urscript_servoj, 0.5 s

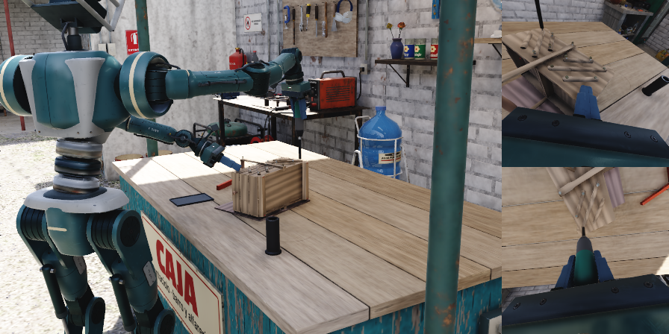R joints 87 46 -71 46 -109 92 -147, 602 -488 326, 14 -10 -99, 58 81 0, 32. L joints 66 -12 -102 62 -94 12 -17, 421 -312 169, 12 -87 -47, -99 -13 -1, 0. Torso joints 469. Base. Camera -1197 -972 599, 91 34 -24, 35 -94 -3
servoj([1.5232, 0.8032, -1.2410, 0.8033, -1.9034, 1.6142, -2.5603]) # right
rq_move(181) # right
servoj([1.1453, -0.2060, -1.7739, 1.0748, -1.6343, 0.2124, -0.2925]) # left
rq_move(255) # left
set_torso([0.469])
set_base([0.000, 0.000, 0.0000])

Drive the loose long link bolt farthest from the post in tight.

servoj([1.5157, 0.7997, -1.2407, 0.7912, -1.9000, 1.6043, -2.5663]) # right
rq_move(255) # right
servoj([1.1428, -0.2092, -1.7704, 1.0677, -1.6224, 0.2173, -0.3076]) # left
set_base([0.000, 0.000, 0.0001])
